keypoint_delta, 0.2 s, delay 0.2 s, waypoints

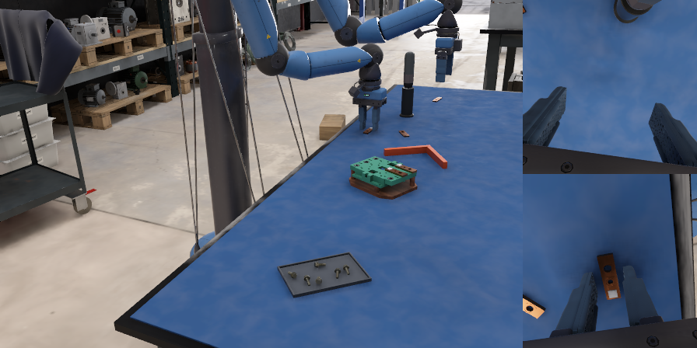R 316 540 1621, 0 100 0, -84 0 54, 31. L 569 407 1701, 0 100 0, 49 0 87, 94. Base. Camera 559, -2 39 92, 100 6 0

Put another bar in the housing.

R501507499473499518525499484 L500500499500499502500499501 B500500500
